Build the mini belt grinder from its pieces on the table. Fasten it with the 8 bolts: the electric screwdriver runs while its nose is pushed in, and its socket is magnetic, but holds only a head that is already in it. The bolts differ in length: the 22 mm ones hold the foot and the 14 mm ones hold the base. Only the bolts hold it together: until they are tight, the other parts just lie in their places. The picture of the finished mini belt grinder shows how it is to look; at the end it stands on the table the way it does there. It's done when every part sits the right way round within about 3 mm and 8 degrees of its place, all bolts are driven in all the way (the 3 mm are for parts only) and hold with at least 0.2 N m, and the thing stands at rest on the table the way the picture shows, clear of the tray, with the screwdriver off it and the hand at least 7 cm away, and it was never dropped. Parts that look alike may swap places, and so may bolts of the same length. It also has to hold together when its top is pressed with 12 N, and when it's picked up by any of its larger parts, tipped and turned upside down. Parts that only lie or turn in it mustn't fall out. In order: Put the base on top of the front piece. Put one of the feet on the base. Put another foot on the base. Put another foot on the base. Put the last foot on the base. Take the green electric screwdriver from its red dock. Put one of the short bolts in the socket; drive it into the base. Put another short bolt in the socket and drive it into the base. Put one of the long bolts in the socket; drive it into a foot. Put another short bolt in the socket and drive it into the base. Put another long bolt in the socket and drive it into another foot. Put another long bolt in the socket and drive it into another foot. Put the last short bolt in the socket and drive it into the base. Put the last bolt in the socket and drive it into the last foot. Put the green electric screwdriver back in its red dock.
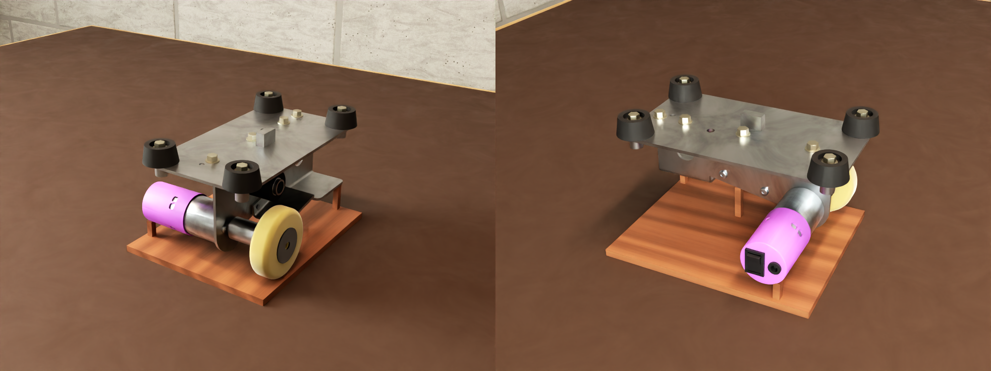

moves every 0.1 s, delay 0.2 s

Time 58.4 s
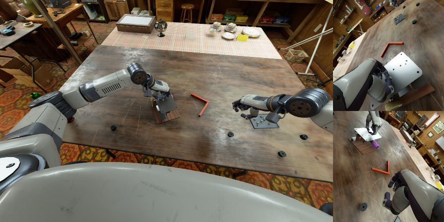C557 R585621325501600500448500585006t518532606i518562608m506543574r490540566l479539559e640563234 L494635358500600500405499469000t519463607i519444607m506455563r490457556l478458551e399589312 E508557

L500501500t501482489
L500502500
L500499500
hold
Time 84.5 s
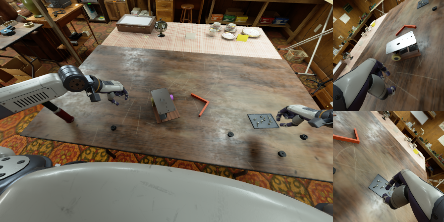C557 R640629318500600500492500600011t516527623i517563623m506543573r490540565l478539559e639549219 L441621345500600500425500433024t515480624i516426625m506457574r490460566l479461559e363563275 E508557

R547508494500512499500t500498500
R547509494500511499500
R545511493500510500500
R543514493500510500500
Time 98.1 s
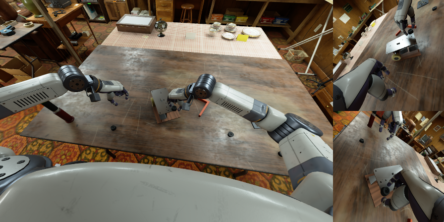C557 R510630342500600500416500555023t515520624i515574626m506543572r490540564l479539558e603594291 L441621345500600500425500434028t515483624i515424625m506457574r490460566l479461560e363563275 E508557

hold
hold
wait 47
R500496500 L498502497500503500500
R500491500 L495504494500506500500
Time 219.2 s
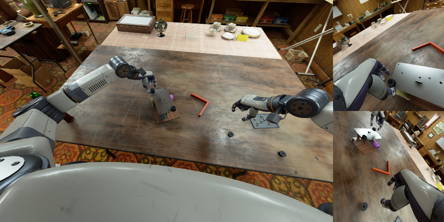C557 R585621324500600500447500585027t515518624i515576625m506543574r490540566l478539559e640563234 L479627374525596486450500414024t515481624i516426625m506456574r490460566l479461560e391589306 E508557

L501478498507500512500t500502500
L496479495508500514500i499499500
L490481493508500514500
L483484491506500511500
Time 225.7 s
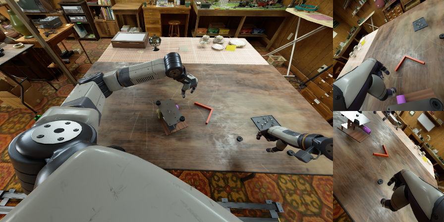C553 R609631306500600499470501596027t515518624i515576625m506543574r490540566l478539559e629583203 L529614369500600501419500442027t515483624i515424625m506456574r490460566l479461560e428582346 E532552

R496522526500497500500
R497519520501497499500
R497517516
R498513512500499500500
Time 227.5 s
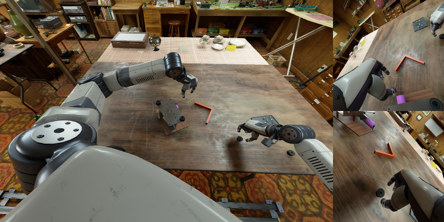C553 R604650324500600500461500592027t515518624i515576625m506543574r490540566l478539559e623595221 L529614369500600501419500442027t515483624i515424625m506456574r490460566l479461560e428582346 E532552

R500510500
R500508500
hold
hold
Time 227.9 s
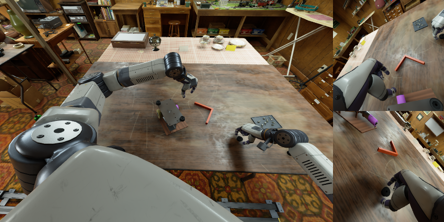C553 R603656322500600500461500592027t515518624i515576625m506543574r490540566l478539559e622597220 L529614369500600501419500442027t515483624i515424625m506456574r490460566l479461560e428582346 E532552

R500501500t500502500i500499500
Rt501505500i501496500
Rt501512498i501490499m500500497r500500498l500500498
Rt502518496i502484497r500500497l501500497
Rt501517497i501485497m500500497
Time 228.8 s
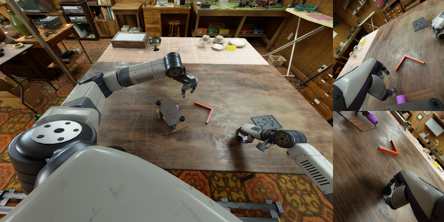C553 R603657323500600500461500592011t516529623i516567624m506543571r490540563l479539556e622597221 L529614369500600501419500442027t515483624i515424625m506456574r490460566l479461560e428582346 E532552

Ri502486496m500500497l500500498
Rt502515496i502485496m500500497r500501497l500501498
Rm500500497l500501498
Rm500501498
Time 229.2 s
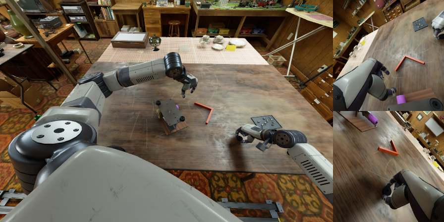C553 R603657323500600500461500592011t516529624i516566625m507543567r490540559l479540554e622597221 L529614369500600501419500442027t515483624i515424625m506456574r490460566l479461560e428582346 E532552

Rt501514496m500501498r499501498l500501499
hold
Rm500501499l500501499
Rr500501499
hold
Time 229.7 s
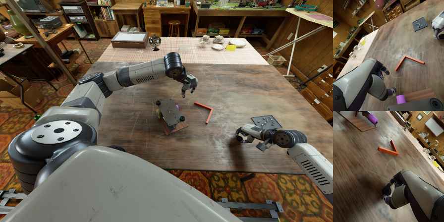C553 R603657323500600500461500592012t515529624i516566625m507545563r490542556l478542551e622597221 L529614369500600501419500442027t515483624i515424625m506456574r490460566l479461560e428582346 E532552

hold
Rr500501500
hold
hold
hold
hold
hold
hold
hold
Rt502514496
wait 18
Lt500501500i500499500
R500499500 L500499497501502497500
R500496500 L500497494501505494500
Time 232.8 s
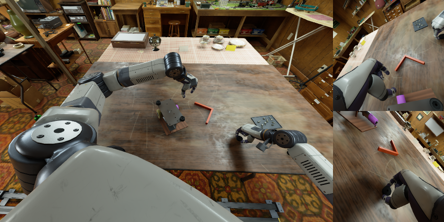C553 R603657323500600500461500592012t516529624i516566625m507545563r490543556l478542551e622597221 L529614369500600501419500442027t515483624i515424625m506456574r490460566l479461560e428582346 E532552

R500491500 L499495491502508492500
R500487499501500501500 L498493489502510490500
R498484499501500504500 L499492487503512487500
R495482498502501507500 L499492485503512486500
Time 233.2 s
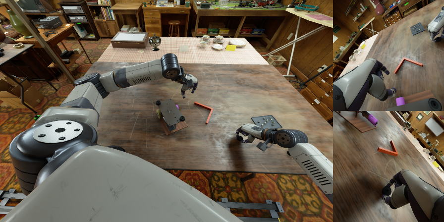C553 R603655323500600500461500592012t516529624i516566625m507545563r490543556l478542551e622597220 L529613367506600502416507447028t515483624i515423625m506456574r490460566l479461560e424582344 E532552

R492477498503503511500 L499492485503513486500
R489473497504504514500 L498492486502513486500
R486467497504504517500 L498492486502513485500
R484465497505504518500 L498493486503513485500
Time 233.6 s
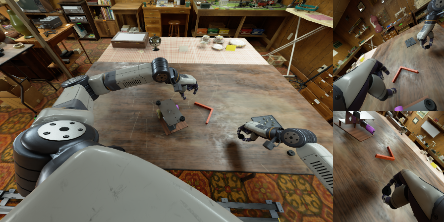C553 R601648322491600503463494593012t516529624i516566625m507545563r490543556l478542551e623595218 L529609361525597504411525463029t515483624i515423625m506456574r490460566l479461560e414581340 E532552

R484464497505504519500 L498493486503513486500
R484465496505504519500 L498493486503513486500
R484467496505504519500 L499493486503513486500
R484469496505504519500e500500486 L499494487503513486500
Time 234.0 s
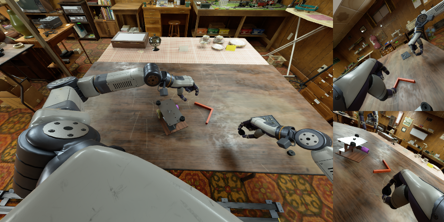C553 R594633321468594511472479594012t516529624i516566625m507545563r490543556l478542551e624595212 L529606355545590501412544481029t515483624i515423625m506456574r490460566l479461560e406580335 E532552

R483473496505504519500 L500493487503513486500
R484478496505505518500 L500493487503513486500
R485485496505505518500 L500493487503513486500
R486489495505504519500 L500493487503513486500
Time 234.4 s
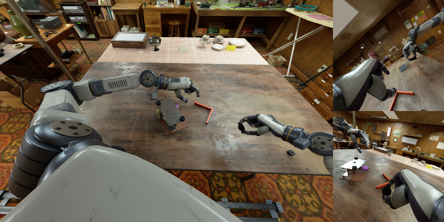C553 R586620320445581520485467593012t516529624i516566625m507545563r490543556l478542551e624595207 L529602349561579495421561499029t515483624i515423625m506456574r490460566l479461560e403582332 E532552

R486491495505504519500 L500493487503513485500
R486491495505504519500 L500494488503513485500e513531489
R486491496506504519500 L500494488503513486500
R486491496506504519500 L500494488503513486500
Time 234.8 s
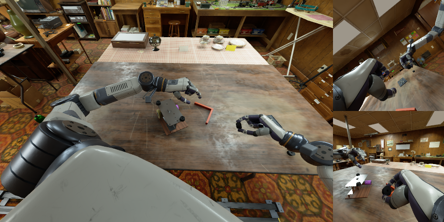C553 R579613318428563529501458591012t516529624i516566625m507545563r490543556l478542551e620600201 L530599343574566486436575515029t515483624i515423625m506456574r490460566l479461560e405595326 E532552

R485492496505505518500 L500494487503513486500
R485493495505505518500 L501493487503513486500
R484492496505504519500 L501492486503513486500e525523494
R484492496505504519500 L501493487503513486500e529525493
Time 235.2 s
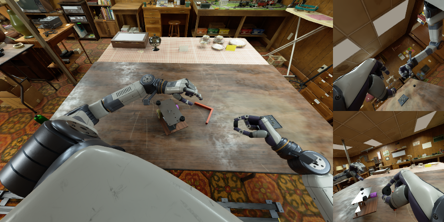C553 R573608317417540539518454587012t516529624i516566625m507545563r490543556l478542551e613610196 L530596338582551474456585528029t515483624i515423625m506456574r490460566l479461560e411606322 E532552

R484491496505504519500 L503496487503513487500
R485492496505504518500 L507498487503512488500
R485492496505504518500 L514500486502511489500
R485492495505504517500 L520503486502509491500
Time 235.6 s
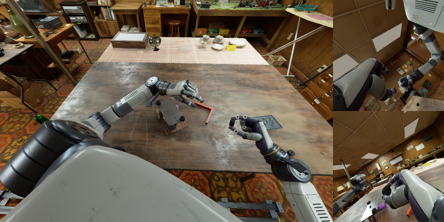C553 R567604315412514546536455582012t516529624i516566625m507545563r490543556l478542551e600621193 L530592332585535460480590538029t515483624i515423625m506456574r490460566l479461560e422616320 E532552

R486493495505504516500e460520496 L522504487502508492500
R487493497504504514500 L520504488502506494500
R485494501503503511500 L517505490501503496500
R483495505502501507500 L515505491500501499500
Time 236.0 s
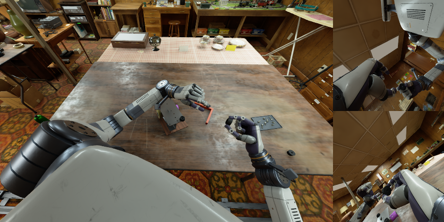C553 R561600314415489551551460576012t516529624i516566625m507545563r490543556l478542551e584630191 L537593326583525450498591542029t515483624i515423625m506456574r490460566l479461560e435621320 E532552

R484496507502500504500 L512504493
R487497507501500501500 L509503495
R493498505 L505502497
L502500498
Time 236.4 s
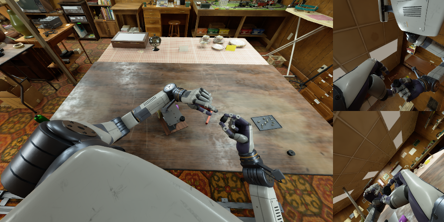C553 R555597315418477552557463574012t516529624i516566625m507545563r490543556l478542551e574634193 L544594322582522448503590543029t515483624i515423625m506456574r490460566l479461560e441623319 E532552

hold
hold
hold
hold
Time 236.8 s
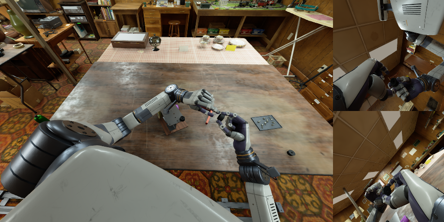C553 R553597316418478552557463573012t516529624i516566625m507545563r490543556l478542551e574635194 L545595321582523448502590543029t515483624i515423625m506456574r490460566l479461560e442624318 E532552

hold
Rt502514496 L503501498
L507503495
L509503494e505500500
L508503494
L507502495
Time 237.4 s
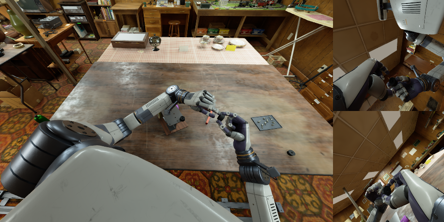C553 R553597316418478552557463573012t516529624i516566625m507545563r490543556l478542551e574635194 L547595320582523448502590543029t515483624i515423625m506456574r490460566l479461560e443624318 E532552

L505502496
L504501498
hold
hold
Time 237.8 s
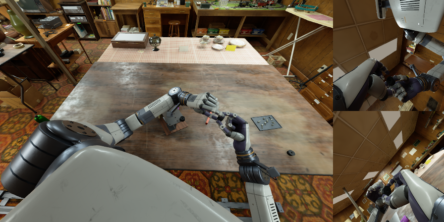C553 R553597316418478552557463573012t516529624i516566625m507545563r490543556l478542551e574635194 L549596318582523448502590543029t515483624i515423625m506456574r490460566l479461560e445624318 E532552

Lt500496500i500503500
Lt501495500i501505500
Lt501489499i502510499m500500498r500500497l500500498
Lt501484497i502516497m500500497
Li501512497m500500497r500500497l501500497
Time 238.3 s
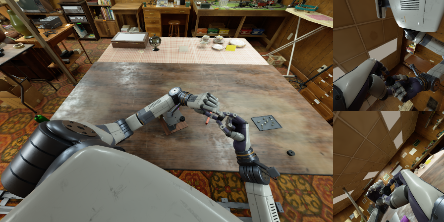C553 R553597316418478552557463573012t516529624i516566625m507545563r490543556l478542551e574635194 L550596318582523448502590543025t515481624i515426625m506456574r490460566l479461560e445624318 E532552

Lt501489497i501511497m500500497r500500497l501499497
Lt500491498i501511497m500500497r500500497
Lt500489498i501513497m500500497r500500497l500500498
Lm500500497r500500497l500500498
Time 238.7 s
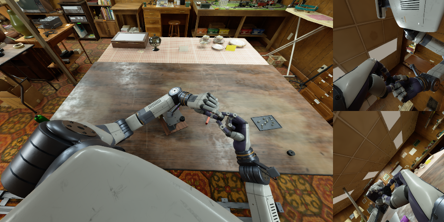C553 R553597316418478552557463573012t516529624i516566625m507545563r490543556l478542551e574635194 L550596318582523448502590543010t516470623i516434624m507456570r490460562l479461556e445624318 E532552

Lt501488497i502514497m500500497l500500498
Lt501487497i502515496m500500497r500499497l500500498
Lm500500497l500499498
Li502516495
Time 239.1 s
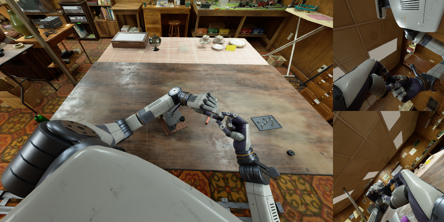C553 R553597316418478553557463573012t516529624i516566625m507545563r490543556l478542551e574635194 L549596318582523448502590543010t516470623i516434625m507456567r490460559l479460554e445624318 E532552

Lt501486496m500499498r500499499
Ll500499499
Lr500499499
Lr499499499
hold
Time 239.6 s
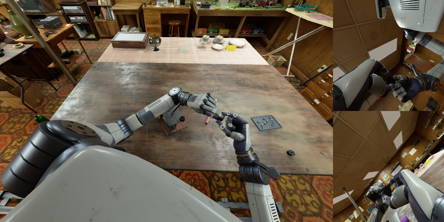C553 R553597316418478552557463573012t516529624i516566625m507545563r490543556l478542551e574635194 L549596318582523448502590543010t516470624i516435625m507455563r490458556l478458551e445624318 E532552

Rt502512497i501487496
Rt501505499i500495499 Lr500499500
Rt500499500i500501500
Rt500497500i501503500
Rt500495500i501504500
hold
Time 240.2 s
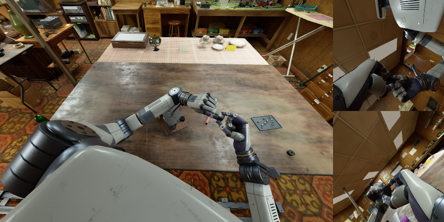C553 R553597316418478552557463573013t516528624i515567625m507545563r490543556l478542551e574635194 L549596318582523448502590543010t516470624i516435625m507455563r490457556l478458551e445624318 E532552

Rt500497500i500502500m500500501
Rt500497500i499502500m500499505r500500503l500499501
Rt500495500i499504500m500499506r500499504l501498505
R503501498t500494500i499505500m500500506r500498507l500498504
